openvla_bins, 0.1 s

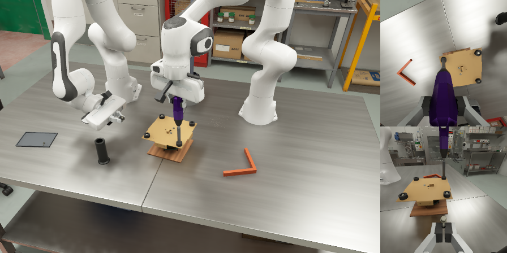R -287 -31 1292, 89 41 -22, -43 55 -72, 3. L -44 -87 1100, 0 79 61, -83 -33 44, 34. Camera 1653, 1 -80 -61

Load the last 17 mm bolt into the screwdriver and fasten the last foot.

128 128 128 128 128 128 0 128 126 127 128 126 127 0
